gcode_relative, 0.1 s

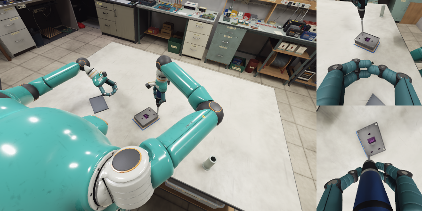R 511 -137 949, 2 2 -100, 71 71 2, 27, tips 0 -23 145, 12 21 146, -12 21 146. L 466 139 907, -1 -77 -64, -100 1 1, 0, tips 0 5 129, 12 -4 130, -12 -3 130. Base. Camera -33 -307 1530, 64 20 -74, 38 -92 8

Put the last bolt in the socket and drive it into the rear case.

T1 G91 G1 X0.0 Y0.0 Z0.0 A0.0 B0.0 C0.0 S12.1
T2 G91 G1 X1.0 Y-6.5 Z3.6 A-1.8 B6.2 C4.1 S0.0
